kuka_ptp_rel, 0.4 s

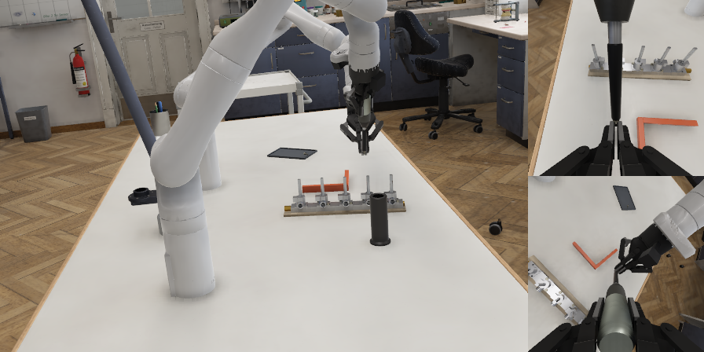R joints 5 36 -41 82 0 47 94, 514 69 263, 6 51 -86, 76 54 37, 32. L joints -40 64 -68 95 26 50 73, 528 183 117, -7 -60 -80, -99 12 -1, 3. Camera 217 -1520 623, 1 95 -31, 99 -4 -10

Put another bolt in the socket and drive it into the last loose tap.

R: PTP_REL {A1 0.19, A2 0.04, A3 0.05, A4 0.28, A5 0.06, A6 -0.38, A7 -0.15}
R: GRIP(22.1)
L: GRIP(0.0)
